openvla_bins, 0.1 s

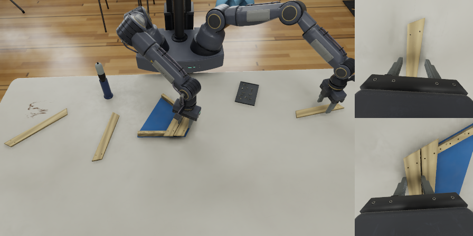R 33 23 1232, -6 60 80, -91 -36 20, 38. L 680 -59 1278, 3 63 78, 21 76 -62, 60. Base. Camera 1011, -4 -63 -77

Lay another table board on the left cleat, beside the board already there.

128 128 128 128 128 128 75 128 128 128 128 128 128 139 128 128 128
